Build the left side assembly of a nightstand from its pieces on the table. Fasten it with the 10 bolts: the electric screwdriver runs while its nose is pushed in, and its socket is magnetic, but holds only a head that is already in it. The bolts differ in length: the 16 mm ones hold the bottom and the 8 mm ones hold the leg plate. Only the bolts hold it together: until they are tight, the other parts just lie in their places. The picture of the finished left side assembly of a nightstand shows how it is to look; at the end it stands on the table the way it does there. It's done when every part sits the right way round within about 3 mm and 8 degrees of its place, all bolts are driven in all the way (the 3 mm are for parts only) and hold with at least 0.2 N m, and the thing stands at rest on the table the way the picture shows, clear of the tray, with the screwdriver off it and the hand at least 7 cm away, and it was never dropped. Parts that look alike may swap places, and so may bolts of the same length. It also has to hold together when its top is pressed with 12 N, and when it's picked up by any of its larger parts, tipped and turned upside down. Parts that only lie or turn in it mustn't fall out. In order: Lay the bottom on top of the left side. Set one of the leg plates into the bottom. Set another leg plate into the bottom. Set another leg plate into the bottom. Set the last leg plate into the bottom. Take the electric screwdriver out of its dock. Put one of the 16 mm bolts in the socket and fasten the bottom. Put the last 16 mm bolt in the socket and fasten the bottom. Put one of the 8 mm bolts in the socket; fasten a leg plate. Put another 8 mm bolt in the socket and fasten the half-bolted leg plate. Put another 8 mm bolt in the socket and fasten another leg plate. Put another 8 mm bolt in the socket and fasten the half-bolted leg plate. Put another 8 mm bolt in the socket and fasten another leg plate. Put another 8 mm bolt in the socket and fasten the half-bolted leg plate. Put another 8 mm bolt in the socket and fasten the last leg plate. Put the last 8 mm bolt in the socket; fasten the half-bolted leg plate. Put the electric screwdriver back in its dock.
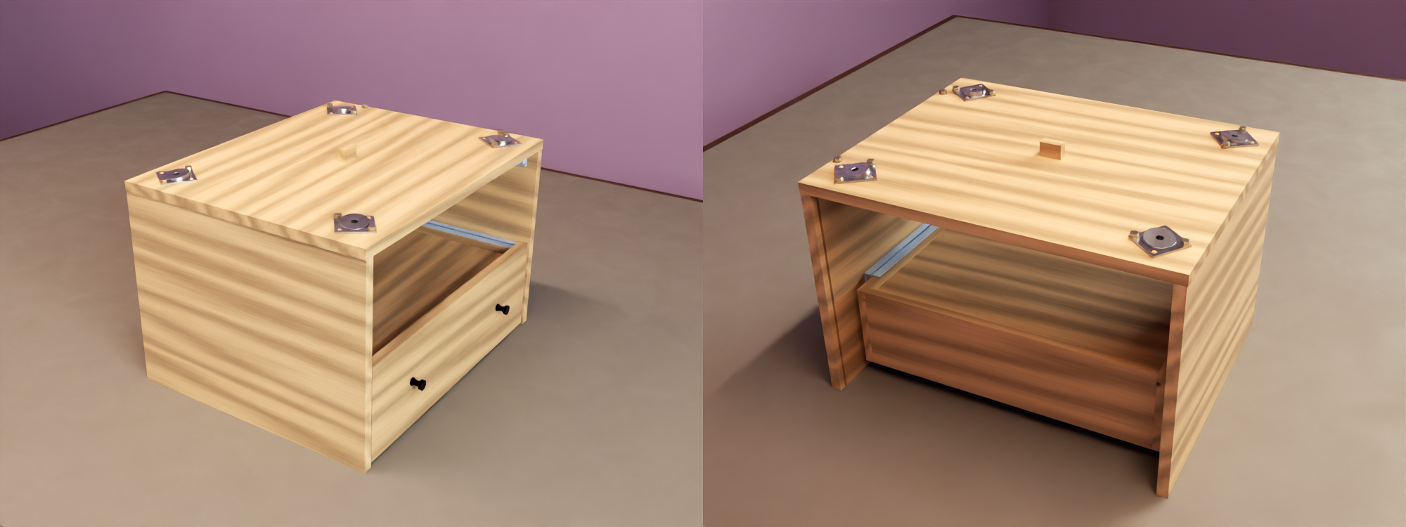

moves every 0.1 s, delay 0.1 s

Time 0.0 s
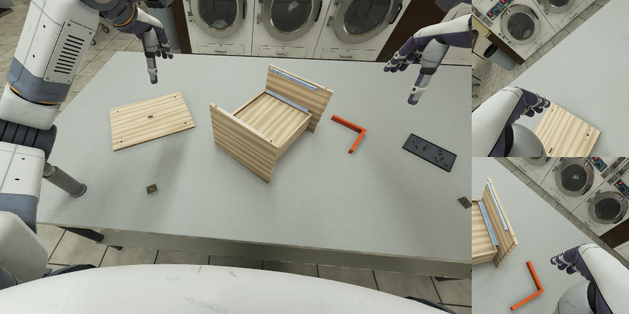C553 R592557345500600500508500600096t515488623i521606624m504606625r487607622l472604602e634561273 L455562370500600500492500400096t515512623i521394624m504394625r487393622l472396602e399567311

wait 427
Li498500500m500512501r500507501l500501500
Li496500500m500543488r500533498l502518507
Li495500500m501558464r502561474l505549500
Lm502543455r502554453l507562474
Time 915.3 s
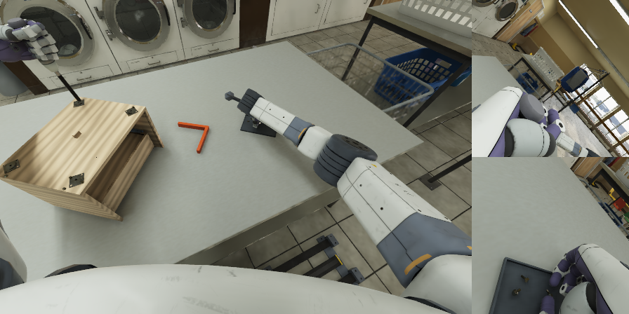C553 R528643401504600506556493583005t518532607i518562608m506543574r490540566l479539560e561584311 L398546363589500455455506411000t534435602i520460566m505461566r491466562l478468559e382567294

Lt499498499
hold
hold
Lr500490493
hold
hold
Lm500494491r499490492
hold
hold
hold
Lr498490492
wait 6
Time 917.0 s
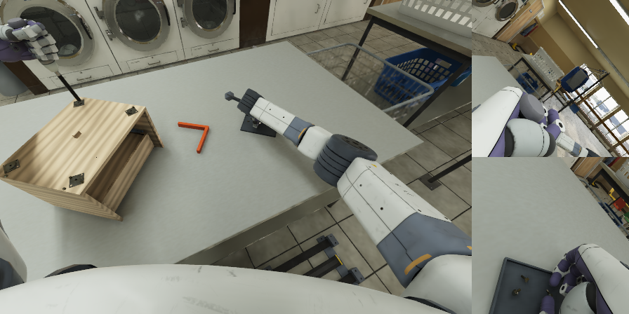C553 R528643401504600506556493583005t518532607i518562608m506543574r490540566l479539560e561584311 L398546363589500455455506411000t534435602i520460566m506461566r490466562l478468559e382567294

hold
hold
Lm499494491
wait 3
Lm500494491
Lt500498499
hold
hold
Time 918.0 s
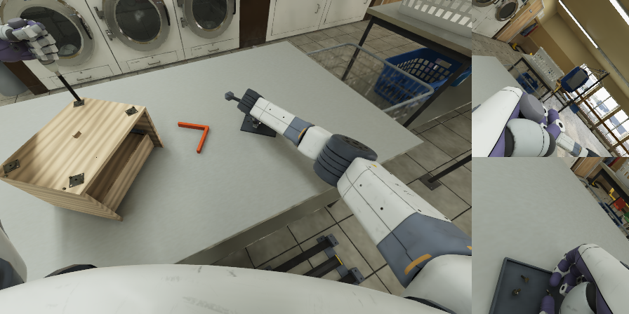C553 R528643401504600506556493583005t518532607i518562608m506543574r490540566l479539560e561584311 L398546363589500455455506411000t534435602i520460566m505461566r490466562l478468559e382567294

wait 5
Lr499491491
hold
Lm501494491
Lt499499498
hold
Lr499490492
hold
Lm500494491
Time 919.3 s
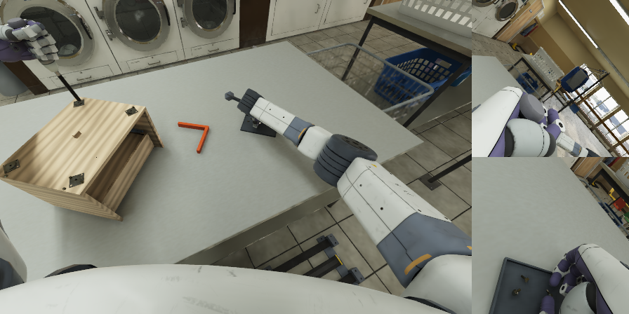C553 R528643401504600506556493583005t518532607i518562608m506543574r490540566l479539560e561584311 L398546363589500455455506411000t534435601i520460566m506461566r491466562l478468559e382567294

Lt500499500
hold
hold
Lm499494491
hold
Lt499498500l499490490
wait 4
Lm500494491
hold
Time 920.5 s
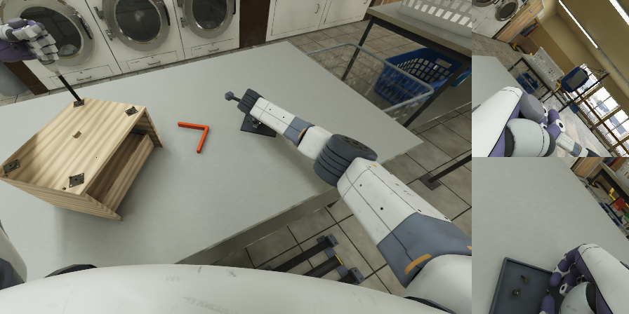C553 R528643401504600506556493583005t518532607i518562608m506543574r490540566l479539560e561584311 L398546363589500455455506411000t534435603i520460566m505461566r491466562l478468559e382567294

hold
Lt500498498
Ll500491489
hold
hold
Lr499490493
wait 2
Lm501494491
hold
Lt499499499r499490492
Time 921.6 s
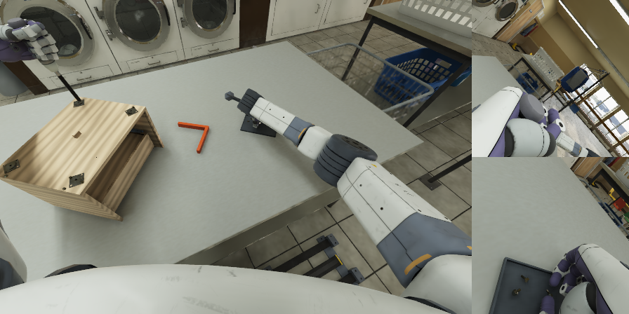C553 R528643401504600506556493583005t518532607i518562608m506543574r490540566l479539560e561584311 L398546363589500455455506411000t535434602i520460566m505461566r491466562l478468559e382567294

hold
hold
Lm500494491
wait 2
Lm499494491
R500501500
R500502500
R500503500 Lt499498499
R500503500t500502500i500498500
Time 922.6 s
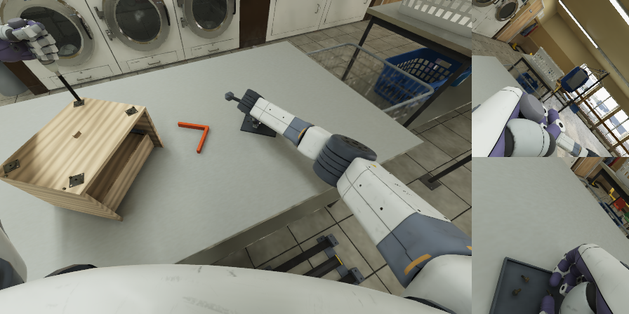C553 R528643401504600506556493583005t518532607i518562608m506543574r490540566l479539560e561584311 L398546363589500455455506411000t535435602i520460566m505461566r491466562l478468559e382567294

R500503500t500503499i500498499m500501499l500500499 Lr499491492
R500504500t500504498i500496498m501500497r500500497l500500497
Rt500504499l501500497
Rt500501500m500500497r500500497
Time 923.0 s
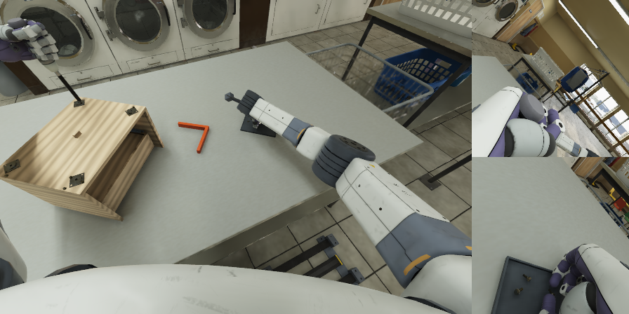C553 R528644401504600506556493583002t518535605i518560607m506543573r490540565l479539559e560584311 L398546363589500455455506411000t534435602i520460566m505461566r491466562l478468559e382567295

R502502499t500501501i500498500m500500497r500500497l501501497 Lm500494491
R503503499t500501500m500500497
R504503498t500501500i500498500m500500497r500500497l500500498
R504503498t500501501i500498500m500500497r500501497l500500498
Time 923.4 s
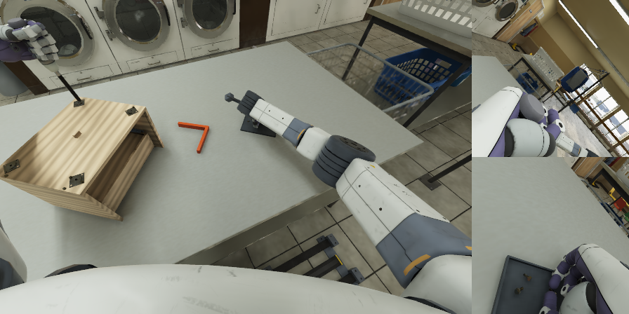C553 R528644401504600506556493583000t518538604i519557606m507543569r490540561l480540555e561584311 L398546363589500455455506411000t534435602i520460566m505461566r491466562l478468559e382567295

R504503498t500501501m500500497
R503503498i500499500
R503504498t500501500i500499500m500501498r500501499l500501499
Rt500501500i500499500 Lr498491492
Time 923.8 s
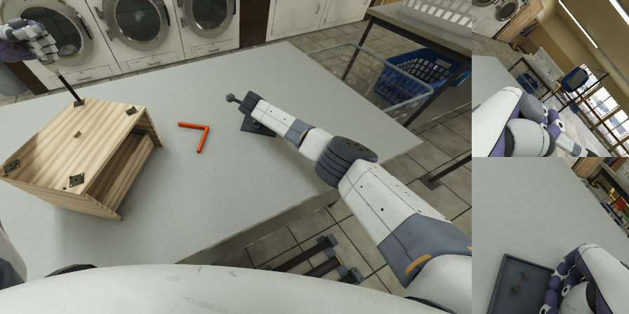C553 R529644401504600506555493583000t518540604i519555606m507543565r490541558l479540553e562585310 L398546363589500455455506411000t534435602i520460566m505461566r491466562l478468559e382567295

Rm500501499
Rr499501499l500501499
hold
Rr500501499 Lm501494491
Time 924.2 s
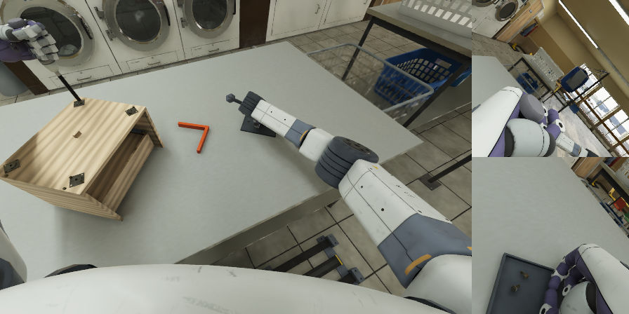C553 R529644401504600506555493583000t518540604i519554606m507544564r490542557l479541552e562585310 L398546363589500455455506411000t534435602i520460566m505461566r490466562l478468559e382567295

hold
Lr499490492l500491488
Re485528485
hold
Rt499501500i500498500 Lm500494491l500490489
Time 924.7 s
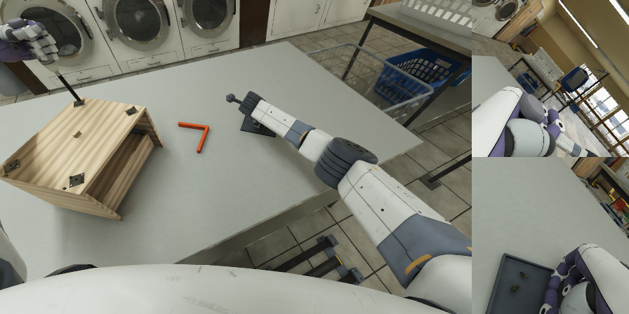C553 R529644401504600506555493583000t518540604i519554606m507544564r490542557l478541551e561588309 L398546363589500455455506411000t534435602i520460566m506461566r490466562l478468559e382567294

hold
Rt500501500 Lr499490492
Rt500502500
Lm499494491
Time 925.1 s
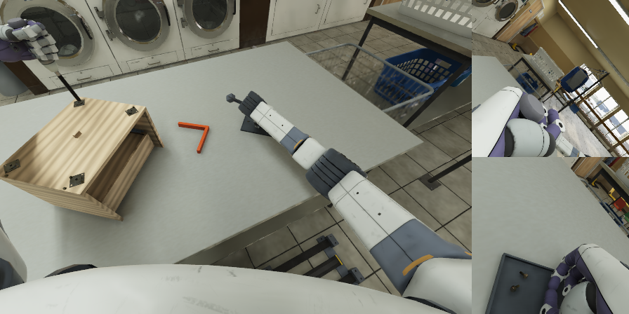C553 R529644401504600506555493583000t518540604i519554606m507544564r490542557l478541551e559592307 L398546363589500455455506411000t534435602i520460566m506461566r490466562l478468559e382567295

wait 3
Lt500499500
hold
hold
Lm500494491
hold
Lt499498498
hold
hold
Ll499490490
hold
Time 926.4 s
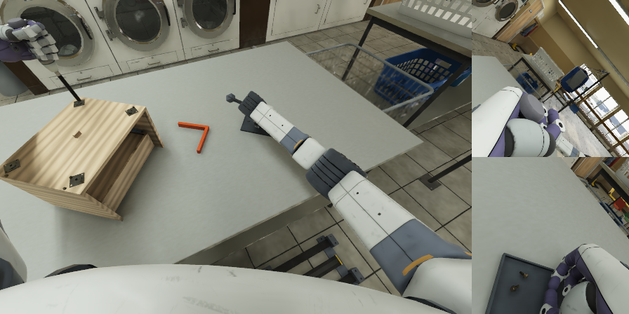C553 R529644401504600506555493583000t518540604i519554606m507544564r490542557l478541551e559592307 L398546363589500455455506411000t534435602i520460566m505461566r491466562l478468559e382567295

hold
hold
hold
hold
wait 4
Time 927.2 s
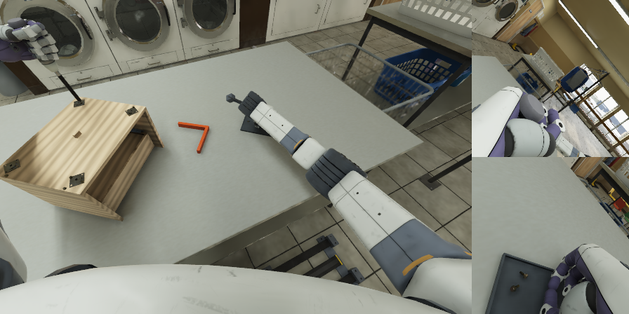C553 R529644401504600506555493583000t518540604i519554606m507544564r490542557l478541551e559592307 L398546363589500455455506411000t534435602i520460566m505461566r491466562l478468559e382567295

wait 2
Lm501494491
Ll500491489
Lt500499500
hold
Lm500494491
L502502501
R502503500 L502503501r500490492
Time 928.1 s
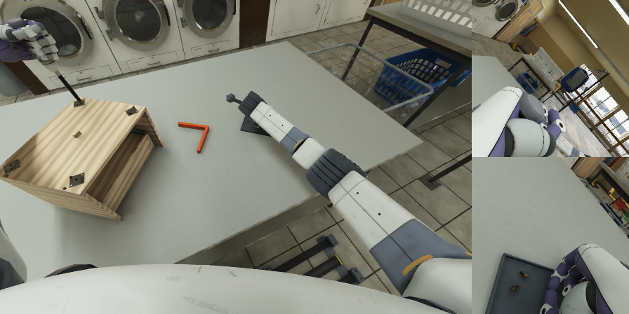C553 R529644401504600506555493583000t518540604i519554606m507544564r490542557l478541551e559592307 L398546363589500455455506411000t535435602i520460566m506461566r491466562l478468559e382567295

R501501500 L501503501
R501500499 L501502501
R501497499 L501503500t499498498m499494491
R501495500i500498499 L501503499r499490492
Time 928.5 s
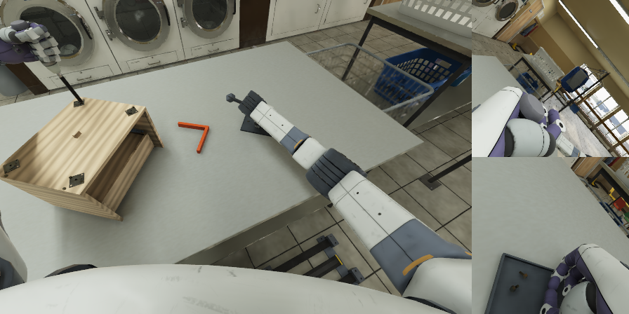C553 R529644400504600506556493583000t518541605i519554607m507544564r490542557l478541551e559592307 L398547364589500455455506411000t535435602i520460566m506461566r491466562l478468559e382568294

R501492500t501503499 L500502499
R500491500 L499503500
R500492500 Lr498491492l499491489
R500494501i500497499
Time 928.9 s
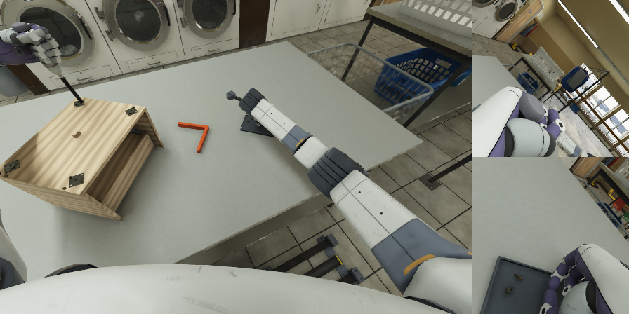C553 R529641400504600506556493583000t518541605i519554607m507544564r490542557l478541551e559591307 L398548364589501455455507411000t535434601i520460566m505461566r491466562l478468559e382568294

R500497501
hold
Ll500491489
R500500500
Lm500494491
Lt500498500
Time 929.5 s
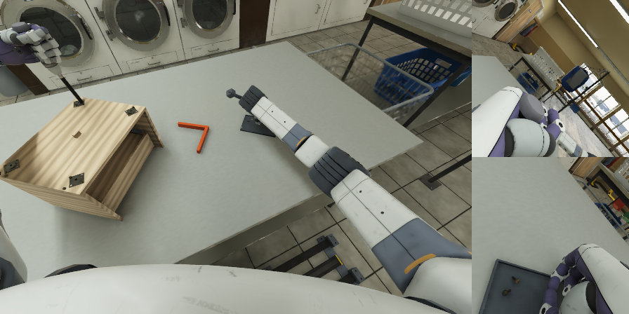C553 R530639400504600506556493583000t518541605i519554607m507544564r490542557l478541551e560591307 L398548363589501455455507411000t535434601i520460566m505461566r490466562l478468559e382568294

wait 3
L499501501t499498498
L500499501
L500499501r499490492
hold
L499499499l500491489
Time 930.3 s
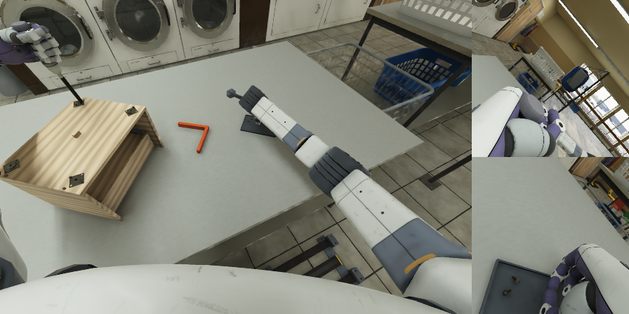C553 R530640400504600506556493583000t518541605i519554607m507544564r490542557l478541551e560591307 L399547364589501455455506411000t535434602i520460566m505461566r491466562l478468559e382568294

Ll501491489
L501499499l501492489
L502500500
R500500500 L502500501
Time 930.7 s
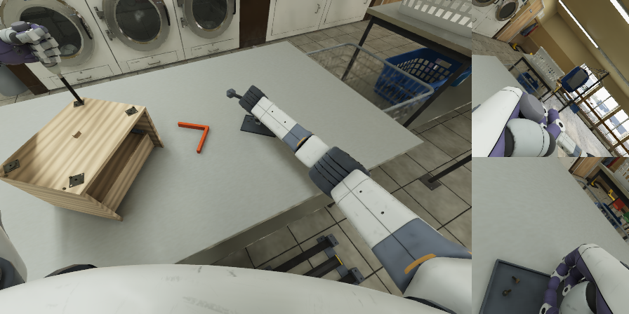C553 R530640400504600506556493583000t518541605i519554607m507544564r490542557l478541551e560591307 L399547363589500455455506411000t535434602i520460566m505461566r491466562l478468559e382568294

hold
L500500501
L499500501
L498501500t499499499
